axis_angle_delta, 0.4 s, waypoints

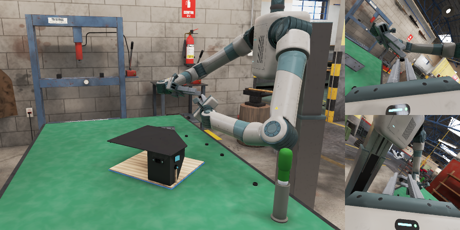R 418 -100 259, -72 69 -1, 62 65 43, 36. L 394 -65 231, 2 -98 18, -65 13 75, 17. Base. Camera 579 1355 486, -2 -97 -24, -100 2 0

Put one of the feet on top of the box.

right position: -1.2 1.6 -1.1; rotation: -0.62 -0.66 -0.42 0.2
left position: 0.1 -0.1 0.1; rotation: -0.47 -0.71 0.53 0.2; gripper: 1.0
base: 0.0 0.0 0.0
